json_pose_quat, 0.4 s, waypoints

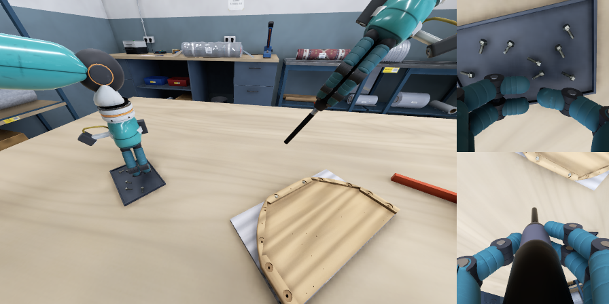R 532 -112 214, -1 42 -91, -92 34 17, 19, tips 0 -17 144, 12 19 146, -12 18 146. L 449 308 18, 0 0 -100, 77 64 0, 6, tips 0 13 128, 12 -11 130, -12 -11 130. Base. Head 12 36. Camera 194 18 298, 79 16 -59, 20 -98 0
{"right": {"position": [0.532, -0.112, 0.214], "rotation": [0.117, -0.543, 0.811, 0.183], "gripper": 0.019, "thumb": [0.000, -0.017, 0.144], "index": [0.012, 0.019, 0.146], "middle": [-0.012, 0.018, 0.146]}, "left": {"position": [0.449, 0.308, 0.018], "rotation": [0.002, 0.424, 0.906, 0.001], "gripper": 0.006, "thumb": [0.000, 0.013, 0.128], "index": [0.012, -0.011, 0.130], "middle": [-0.012, -0.011, 0.130]}, "base": [0.000, 0.000, 0.000], "head": [0.205, 0.629]}

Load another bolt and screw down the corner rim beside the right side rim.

{"right": {"position": [0.533, -0.112, 0.216], "rotation": [0.116, -0.540, 0.813, 0.183], "gripper": 0.005, "thumb": [0.000, 0.011, 0.130], "index": [0.012, -0.007, 0.135], "middle": [-0.012, -0.004, 0.137]}, "left": {"position": [0.451, 0.313, 0.000], "rotation": [0.002, 0.408, 0.913, 0.001], "gripper": 0.000, "thumb": [0.000, 0.007, 0.126], "index": [0.012, -0.006, 0.128], "middle": [-0.012, -0.006, 0.128]}, "head": [0.204, 0.629]}
